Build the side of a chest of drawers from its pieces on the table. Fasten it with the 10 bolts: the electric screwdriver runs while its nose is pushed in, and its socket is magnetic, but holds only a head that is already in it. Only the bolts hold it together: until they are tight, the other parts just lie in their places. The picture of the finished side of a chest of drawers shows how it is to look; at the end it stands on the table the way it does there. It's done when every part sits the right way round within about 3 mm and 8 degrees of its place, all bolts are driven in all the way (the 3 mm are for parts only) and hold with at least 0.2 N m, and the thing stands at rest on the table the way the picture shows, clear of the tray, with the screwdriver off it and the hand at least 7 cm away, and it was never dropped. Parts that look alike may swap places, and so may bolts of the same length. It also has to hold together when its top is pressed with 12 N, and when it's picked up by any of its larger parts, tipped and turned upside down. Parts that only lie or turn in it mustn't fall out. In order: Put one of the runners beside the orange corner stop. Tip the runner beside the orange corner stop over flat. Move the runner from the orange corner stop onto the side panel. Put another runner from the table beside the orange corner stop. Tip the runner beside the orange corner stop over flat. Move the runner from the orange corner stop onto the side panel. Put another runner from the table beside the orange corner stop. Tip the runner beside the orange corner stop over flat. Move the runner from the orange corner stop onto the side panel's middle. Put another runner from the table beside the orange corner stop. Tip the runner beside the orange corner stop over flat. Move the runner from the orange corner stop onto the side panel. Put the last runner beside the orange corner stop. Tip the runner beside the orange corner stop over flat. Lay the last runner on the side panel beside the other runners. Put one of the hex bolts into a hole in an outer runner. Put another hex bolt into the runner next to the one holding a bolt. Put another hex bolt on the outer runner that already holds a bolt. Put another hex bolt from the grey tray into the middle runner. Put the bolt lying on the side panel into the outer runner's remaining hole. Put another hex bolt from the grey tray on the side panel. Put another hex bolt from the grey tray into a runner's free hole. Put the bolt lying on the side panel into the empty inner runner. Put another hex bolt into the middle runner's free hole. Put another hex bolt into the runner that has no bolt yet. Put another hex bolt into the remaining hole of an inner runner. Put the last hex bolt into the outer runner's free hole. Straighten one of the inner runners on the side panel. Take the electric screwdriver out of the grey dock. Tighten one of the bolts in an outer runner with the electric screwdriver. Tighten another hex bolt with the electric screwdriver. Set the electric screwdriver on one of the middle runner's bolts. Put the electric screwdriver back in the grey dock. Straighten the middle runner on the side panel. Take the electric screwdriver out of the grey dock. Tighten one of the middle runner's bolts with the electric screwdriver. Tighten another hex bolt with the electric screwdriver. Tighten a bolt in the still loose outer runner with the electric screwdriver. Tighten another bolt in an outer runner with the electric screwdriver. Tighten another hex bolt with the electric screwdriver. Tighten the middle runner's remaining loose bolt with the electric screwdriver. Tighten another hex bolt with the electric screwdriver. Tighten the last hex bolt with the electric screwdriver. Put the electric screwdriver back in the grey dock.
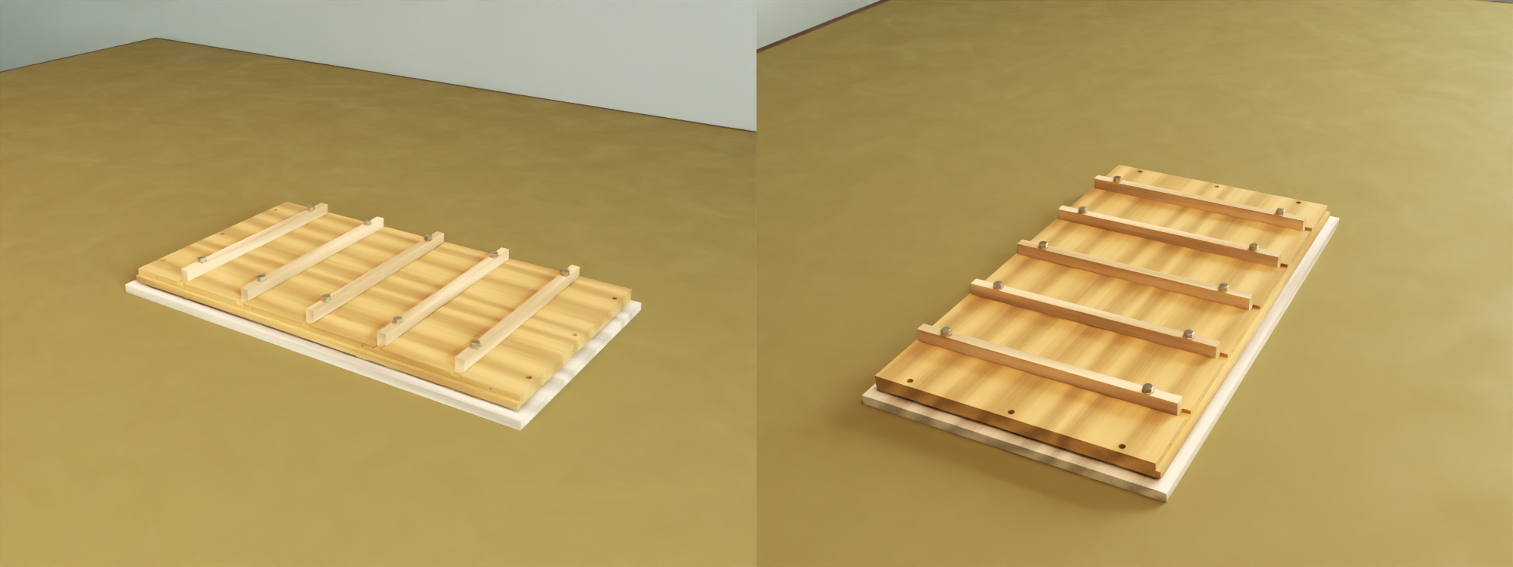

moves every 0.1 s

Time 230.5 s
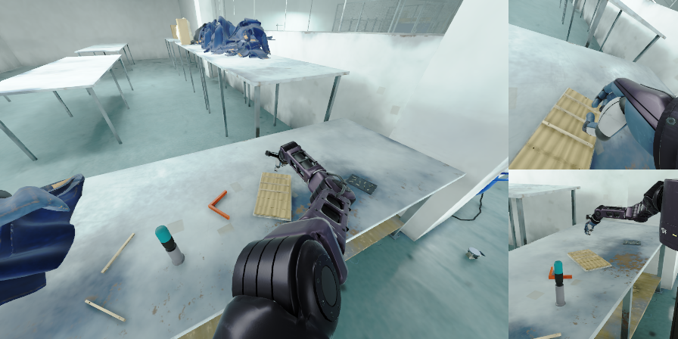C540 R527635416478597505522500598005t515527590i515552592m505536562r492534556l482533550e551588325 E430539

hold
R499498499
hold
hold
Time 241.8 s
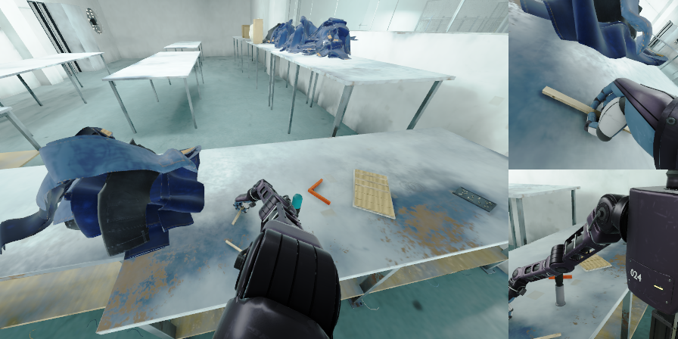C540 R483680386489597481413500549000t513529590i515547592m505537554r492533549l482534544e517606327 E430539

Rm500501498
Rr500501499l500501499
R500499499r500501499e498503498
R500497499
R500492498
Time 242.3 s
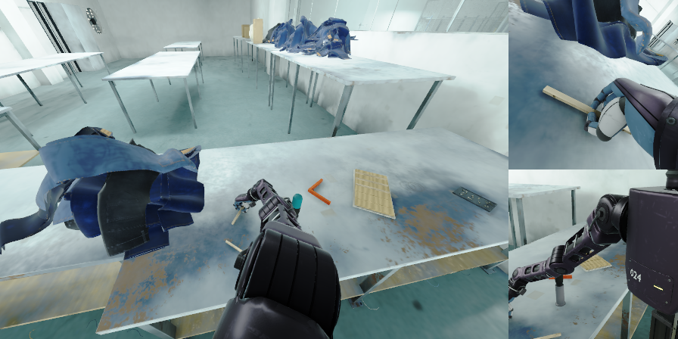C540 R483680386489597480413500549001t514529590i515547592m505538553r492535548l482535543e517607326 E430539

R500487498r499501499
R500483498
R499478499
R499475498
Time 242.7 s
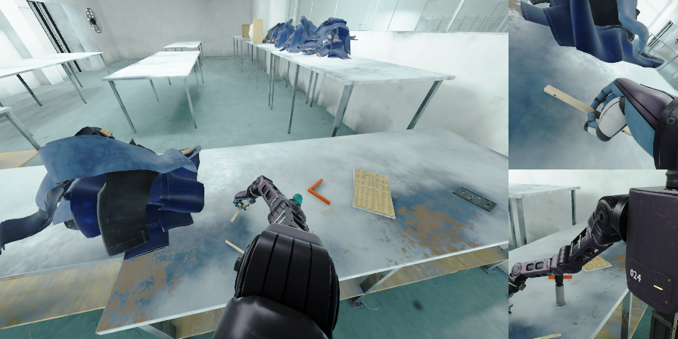C540 R483673385489598481413500549001t514529590i515547592m505538553r491536547l482535543e525608324 E430539

R500474498
R500476498
R500479499
R499486499
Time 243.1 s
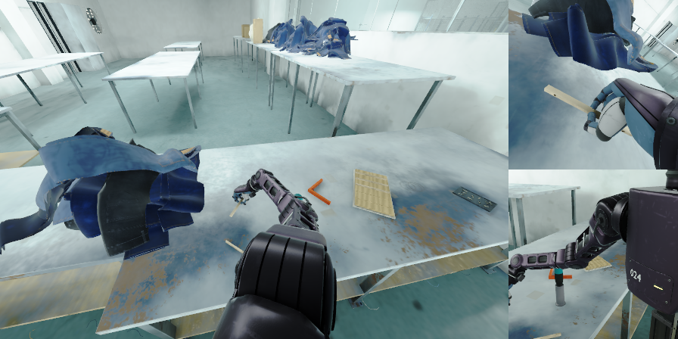C540 R483664385489598481413500549001t514529590i515547592m505538553r491536547l482535543e532606323 E430539

hold
hold
hold
hold
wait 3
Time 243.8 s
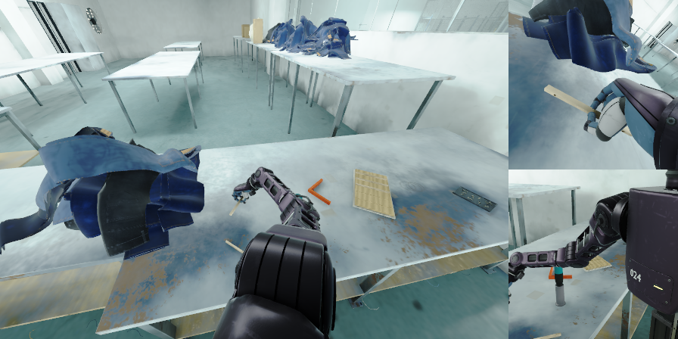C540 R483662385489597481413500549001t514529590i515547592m505538553r491536547l482535543e532606323 E430539

Rt504514493
hold
hold
Rt502515492
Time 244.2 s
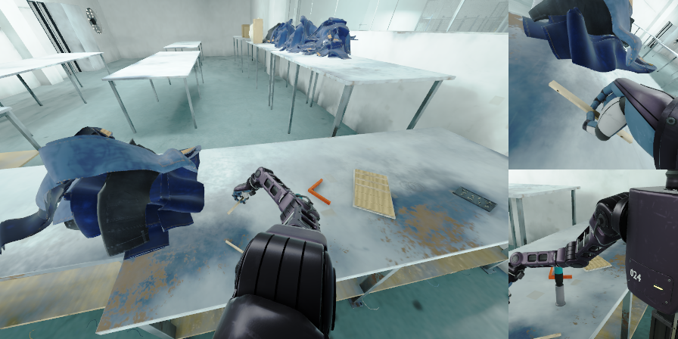C540 R483662385489597481413500549001t516529590i515546592m505538553r491536547l482535543e532606323 E430539

hold
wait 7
Ri503486490
hold
hold
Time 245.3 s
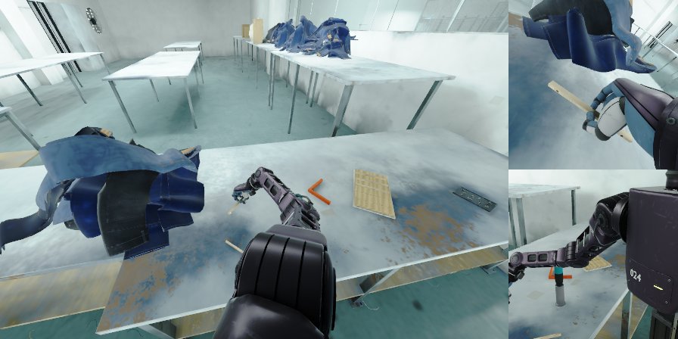C540 R483662385489597481413500549001t516529590i516547592m505538553r491536547l482535543e532606323 E430539

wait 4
Rt501514492
hold
R500496499e500494502
R500488499e500487502
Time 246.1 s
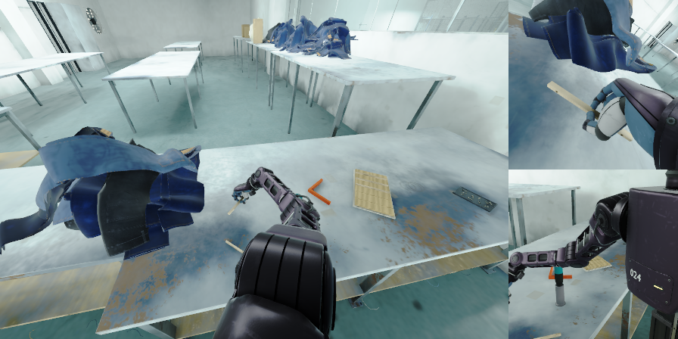C540 R483662385489597480413500549001t516529590i516546592m505538553r491536547l482535543e533606323 E430539

R499480499e499480501
R499475498e498474501
R499471499e498470501
R500470499e497469500
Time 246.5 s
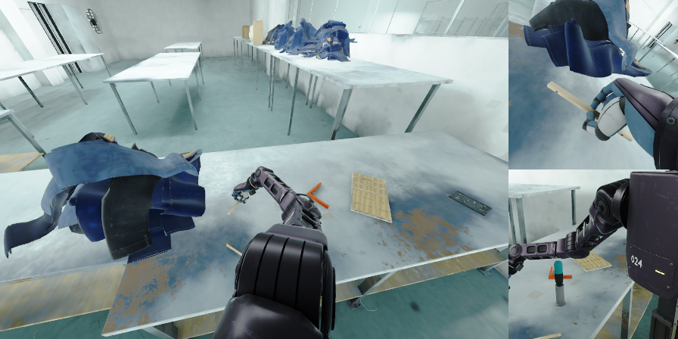C540 R483661385489597480413500549001t516529590i516546592m505538553r491536547l482535543e533605324 E430539

R500472498e496471499
R500478498e495475499
R499486498e494482499
R499494499t500514493
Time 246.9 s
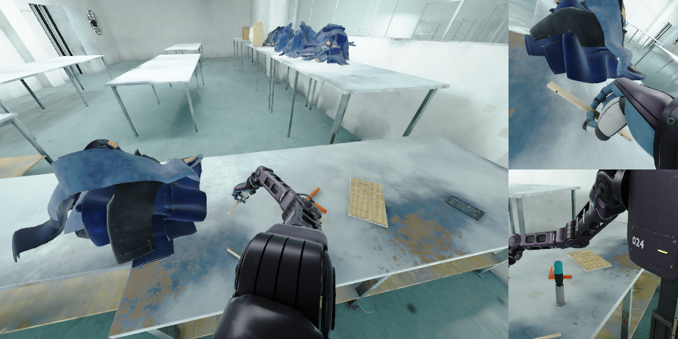C540 R483662385489597480413500549001t516529590i516546592m505538553r491536547l482535543e533605324 E430539

hold
hold
hold
hold
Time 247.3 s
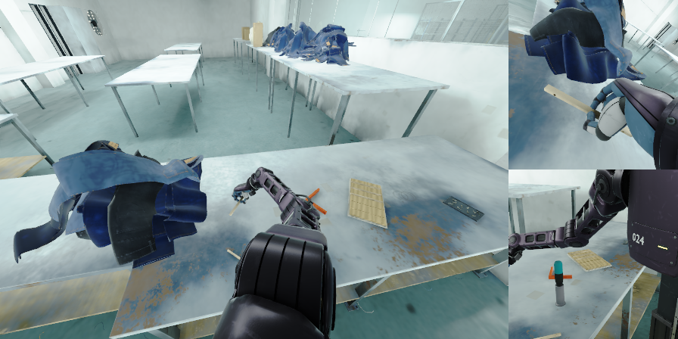C540 R483662385489597480413500549001t515529590i516547592m505538553r491536547l482535543e532605323 E430539

hold
B499499500
B494497500
B487492500
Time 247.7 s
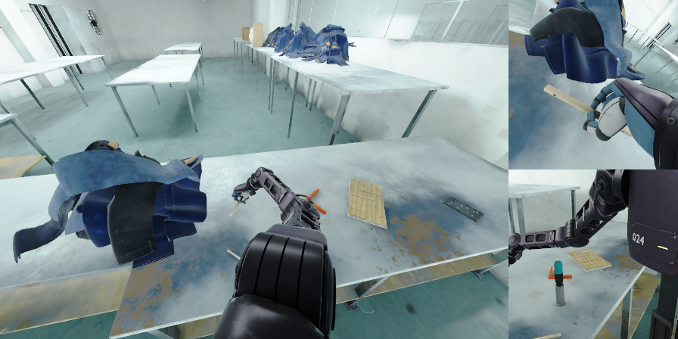C540 R483662385489597481413500549001t515529590i516547592m505538553r491536547l482535543e534605324 E430539

B479487500
R503499499 B471483500
B464479501
B458475501
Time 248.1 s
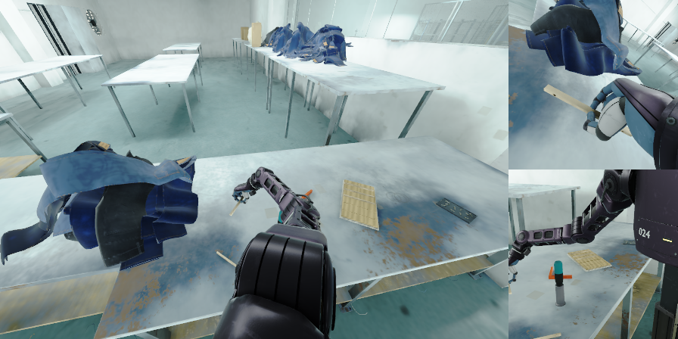C540 R483662385489597480413500549001t515529590i516547592m505538553r491536547l482535543e533605324 E430539

B453472500
B448469500
B445467501
B444466501
